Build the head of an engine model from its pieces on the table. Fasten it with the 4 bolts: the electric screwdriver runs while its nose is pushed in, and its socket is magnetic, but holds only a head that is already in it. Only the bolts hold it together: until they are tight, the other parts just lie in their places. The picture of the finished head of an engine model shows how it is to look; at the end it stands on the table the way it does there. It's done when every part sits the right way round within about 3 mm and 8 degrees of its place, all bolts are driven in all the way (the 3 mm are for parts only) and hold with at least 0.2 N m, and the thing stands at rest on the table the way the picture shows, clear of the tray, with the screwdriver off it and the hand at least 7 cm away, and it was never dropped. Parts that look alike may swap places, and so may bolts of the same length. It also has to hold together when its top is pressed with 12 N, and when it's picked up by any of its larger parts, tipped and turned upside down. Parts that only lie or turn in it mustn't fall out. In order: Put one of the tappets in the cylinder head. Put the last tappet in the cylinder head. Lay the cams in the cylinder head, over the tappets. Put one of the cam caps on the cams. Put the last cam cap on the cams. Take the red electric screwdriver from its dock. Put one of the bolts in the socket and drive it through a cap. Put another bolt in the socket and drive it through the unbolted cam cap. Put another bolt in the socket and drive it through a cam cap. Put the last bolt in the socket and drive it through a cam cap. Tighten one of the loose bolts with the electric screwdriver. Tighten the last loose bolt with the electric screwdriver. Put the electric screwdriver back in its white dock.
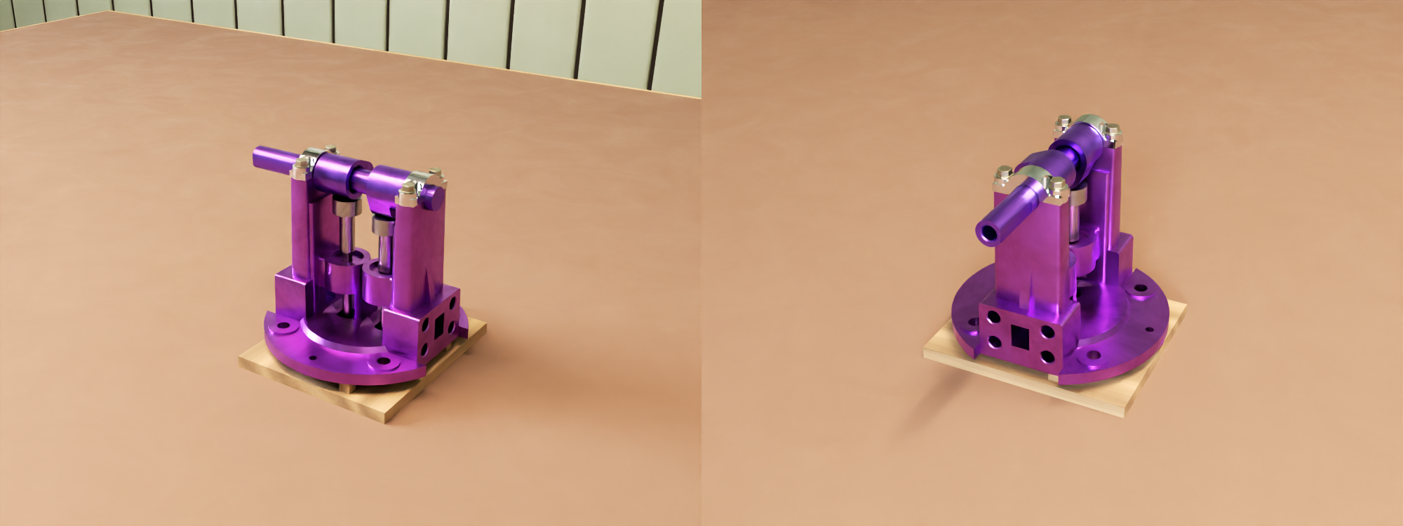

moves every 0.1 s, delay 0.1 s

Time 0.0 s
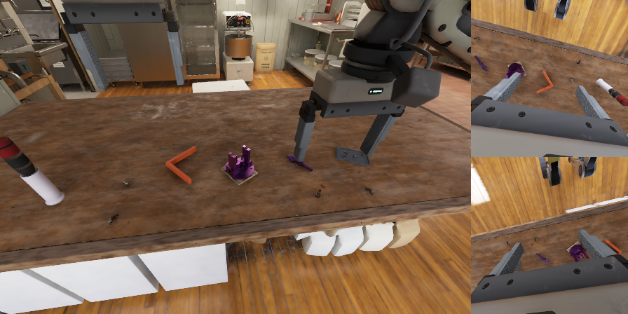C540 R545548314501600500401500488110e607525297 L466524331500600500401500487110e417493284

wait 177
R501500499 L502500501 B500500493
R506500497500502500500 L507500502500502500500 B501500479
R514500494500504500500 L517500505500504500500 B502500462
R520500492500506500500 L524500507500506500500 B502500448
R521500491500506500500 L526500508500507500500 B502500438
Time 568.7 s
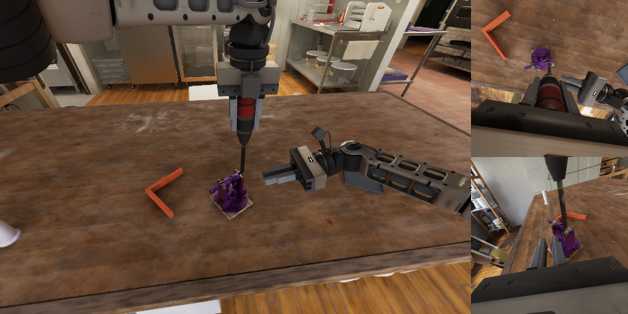C540 R519589332403523488488501599012e611561279 L506557340499600501599501512037e454501290

L500502500
L500502500
L500502500
hold
hold
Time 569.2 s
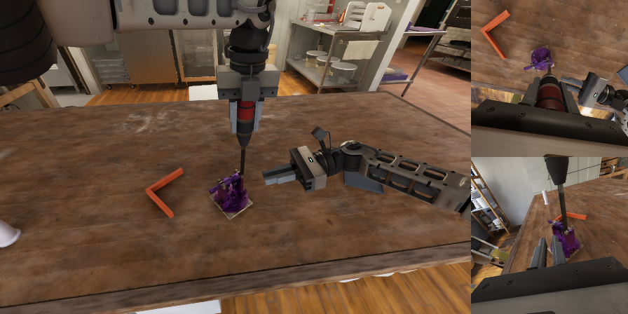C540 R519589332404523488488501599012e611561279 L506559340499600500599501512037e454502290

hold
hold
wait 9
L499499499
hold
hold
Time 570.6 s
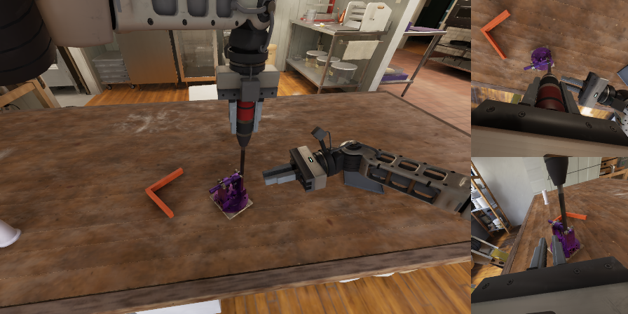C540 R519589332403523488488501599012e611561279 L506559340498600501599501512037e454502290

L500500500
hold
hold
L500500500
L500501500
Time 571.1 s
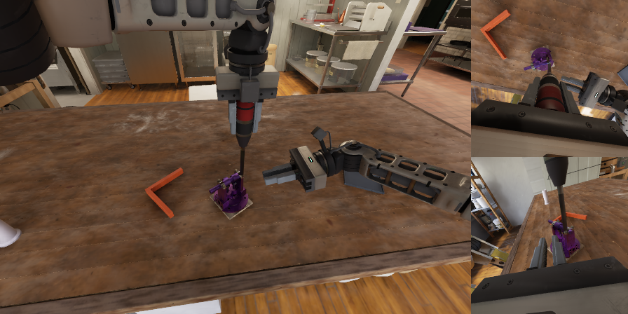C540 R519589332404523488488501599012e611561279 L506559340499600500599501512037e453502291

hold
hold
hold
hold
hold
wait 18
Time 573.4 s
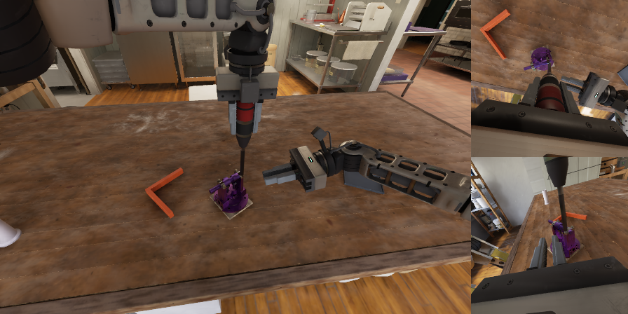C540 R519589332404523488488501599012e611561279 L506559340499600500599501512037e453502291

hold
hold
hold
hold
hold
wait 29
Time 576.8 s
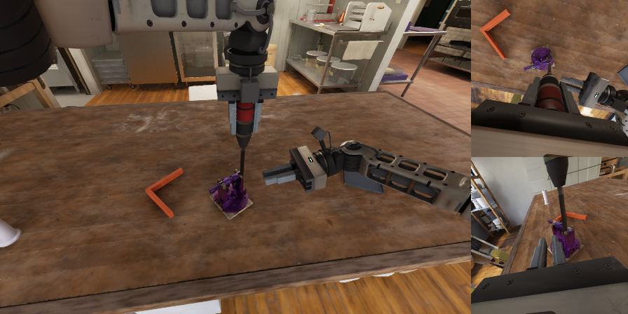C540 R519589332403523488488501599012e611561279 L506559340499600500599501512037e453502291

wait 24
L500501500
L500502500
L500504500
L500505500
hold
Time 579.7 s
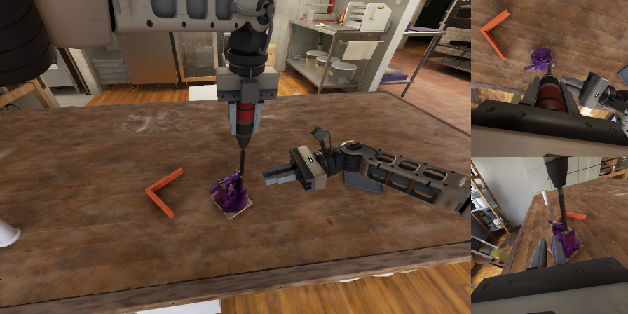C540 R519589332404523488488500599012e611561279 L506560340499600501599501512037e453502291

L501504500
hold
L501504500
hold
hold
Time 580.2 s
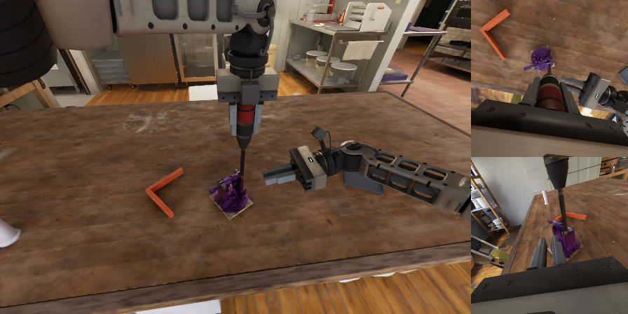C540 R519589332404523488488500599012e611561279 L506560340498600501599502513037e453502291

hold
hold
hold
hold
hold
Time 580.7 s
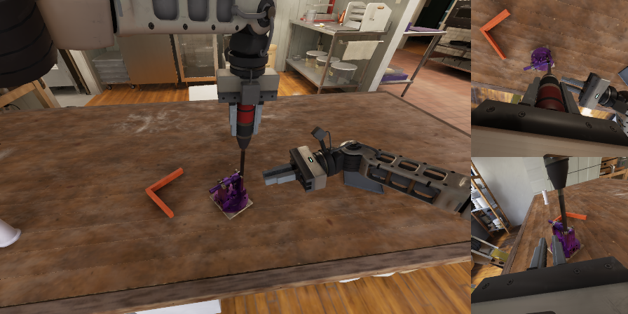C540 R519589332404523488488501599012e611561279 L506560340498600501599502513037e454502291

hold
hold
hold
hold
hold
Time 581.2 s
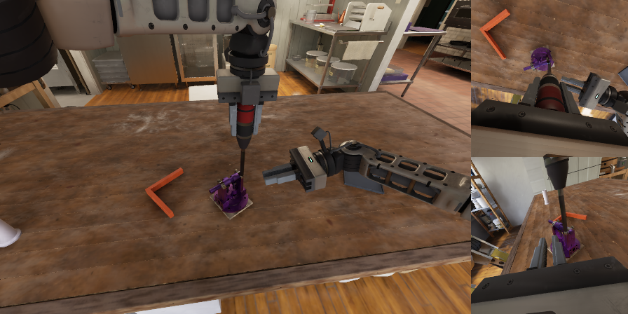C540 R519589332404523488488501599012e611561279 L506560340498600501599502513037e454502291

hold
hold
hold
hold
hold
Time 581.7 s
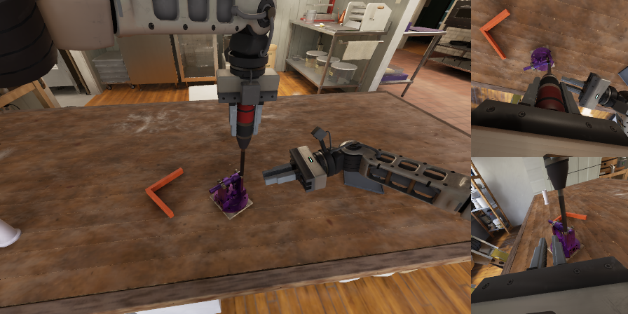C540 R519589332404523488488501599012e611561279 L506560340498600501599502513037e454503291

hold
hold
hold
hold
hold
